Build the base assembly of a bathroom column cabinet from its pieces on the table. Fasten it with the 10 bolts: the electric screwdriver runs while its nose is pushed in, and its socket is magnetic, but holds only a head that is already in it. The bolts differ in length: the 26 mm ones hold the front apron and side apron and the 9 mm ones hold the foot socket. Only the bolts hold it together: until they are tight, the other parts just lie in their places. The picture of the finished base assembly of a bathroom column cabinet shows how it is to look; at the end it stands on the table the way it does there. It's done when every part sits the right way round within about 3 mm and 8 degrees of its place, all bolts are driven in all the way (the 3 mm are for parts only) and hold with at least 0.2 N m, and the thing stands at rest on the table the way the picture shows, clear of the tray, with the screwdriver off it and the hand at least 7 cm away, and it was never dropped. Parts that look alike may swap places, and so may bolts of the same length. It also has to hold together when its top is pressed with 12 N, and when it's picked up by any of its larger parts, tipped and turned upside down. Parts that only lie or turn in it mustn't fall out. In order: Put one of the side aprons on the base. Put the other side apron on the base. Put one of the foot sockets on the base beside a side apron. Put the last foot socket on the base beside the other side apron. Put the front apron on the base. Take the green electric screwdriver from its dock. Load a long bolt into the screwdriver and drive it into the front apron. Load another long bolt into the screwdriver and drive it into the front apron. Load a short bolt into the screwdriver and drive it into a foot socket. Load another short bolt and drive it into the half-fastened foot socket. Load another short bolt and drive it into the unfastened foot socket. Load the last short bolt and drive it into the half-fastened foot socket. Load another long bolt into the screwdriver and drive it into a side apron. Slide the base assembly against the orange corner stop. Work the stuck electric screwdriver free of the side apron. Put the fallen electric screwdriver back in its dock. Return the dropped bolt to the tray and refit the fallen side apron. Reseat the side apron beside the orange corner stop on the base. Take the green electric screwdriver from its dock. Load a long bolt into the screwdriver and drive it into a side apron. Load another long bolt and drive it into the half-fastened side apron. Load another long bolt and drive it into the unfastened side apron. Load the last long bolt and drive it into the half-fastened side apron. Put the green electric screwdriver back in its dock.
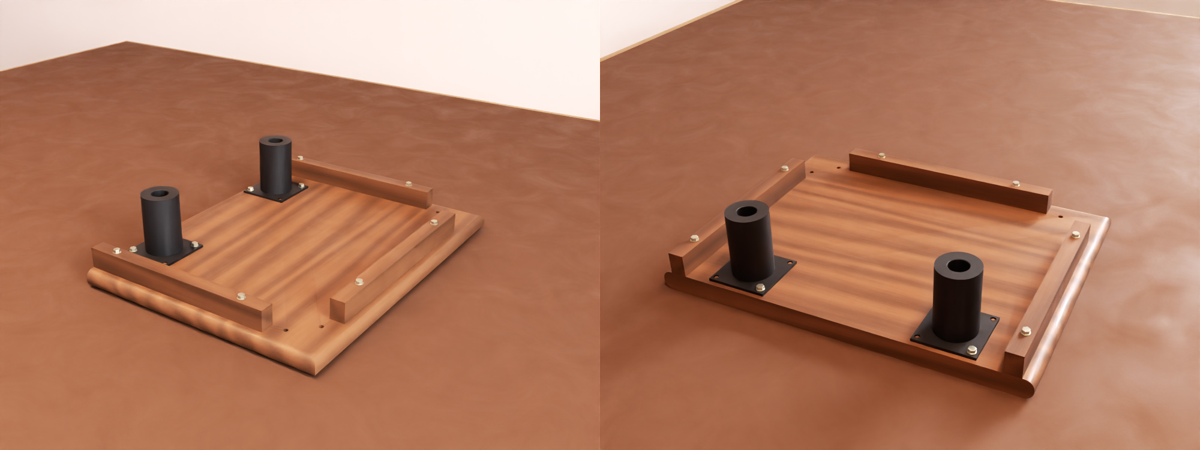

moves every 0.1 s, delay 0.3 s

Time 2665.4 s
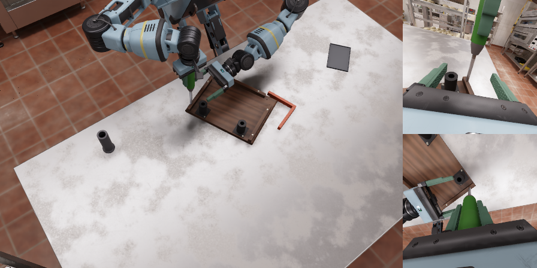C561 R493755444499600503419501442033e419710461 L501774449420518443442500581100e597741531

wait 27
R500501501
R500504501
R500506500
hold
hold
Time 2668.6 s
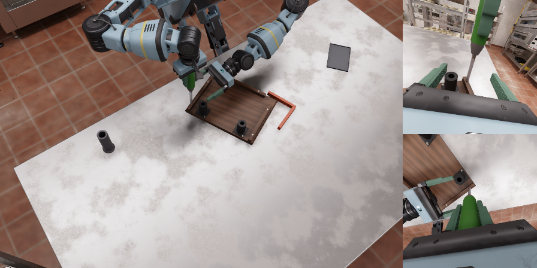C561 R493755444499600503419501442033e418710461 L501774449420518443442500581100e597741531

hold
R500504501
hold
R499504500
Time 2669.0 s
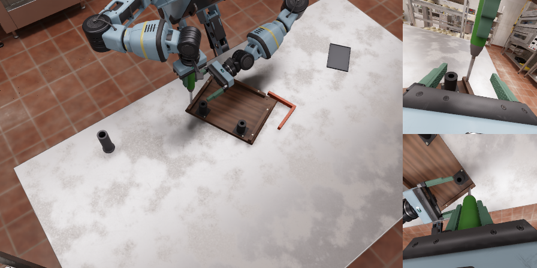C561 R493755444499600503419501442033e419710460 L501774449420518443442500581100e597741531

R499504500
hold
R500505500
hold
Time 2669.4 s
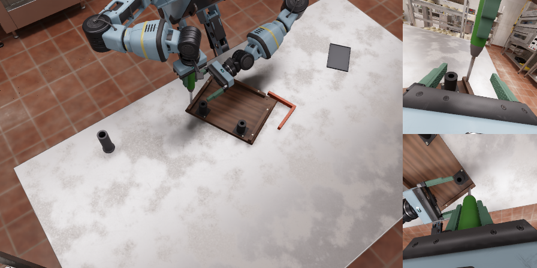C561 R493756444499600503419501442033e418710461 L501774449420518443442500581100e597741531

hold
hold
hold
hold
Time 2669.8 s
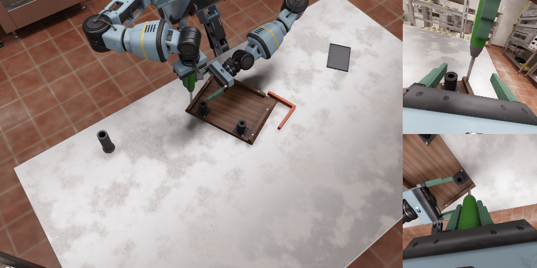C561 R493756444499600503419501442033e419710460 L500774449420518443442500581100e597741531

hold
hold
hold
Re504529499
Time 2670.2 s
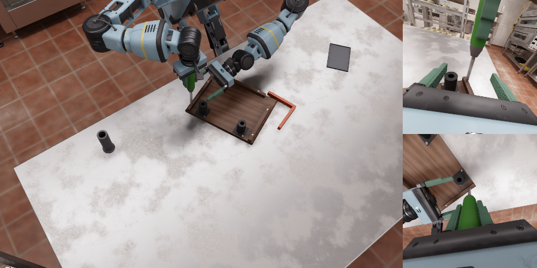C561 R493756444499600503419501442033e419710460 L500774449420518443442500581100e597741531

hold
hold
hold
hold
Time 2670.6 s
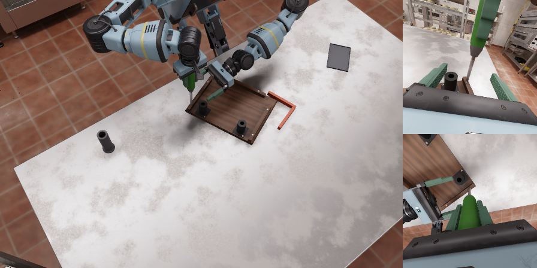C561 R493756445498600502419500441033e420716460 L501774449420518443442500581100e597741532

hold
hold
hold
hold
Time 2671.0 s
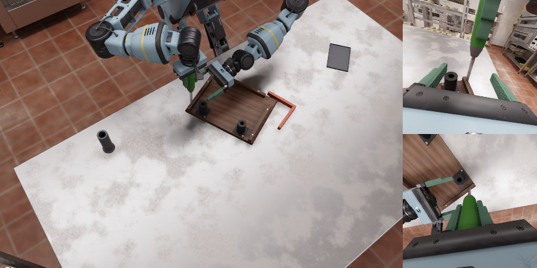C561 R493756444499600503419501442033e420717460 L501774449420518443442500581100e597741531

hold
hold
hold
hold
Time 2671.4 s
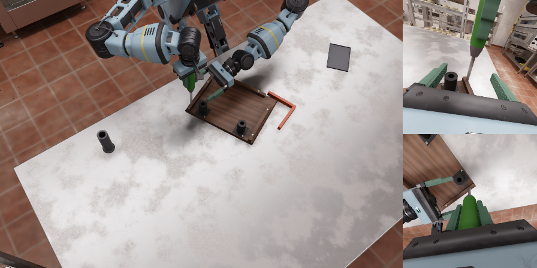C561 R493756444499600503419501442033e420717460 L500774449420518443442500581100e597741531

hold
hold
hold
hold
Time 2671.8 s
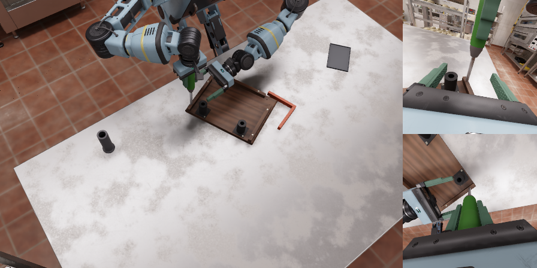C561 R493756444499600503419501442033e420717460 L500774449420518443442500582100e597741531

hold
hold
hold
hold
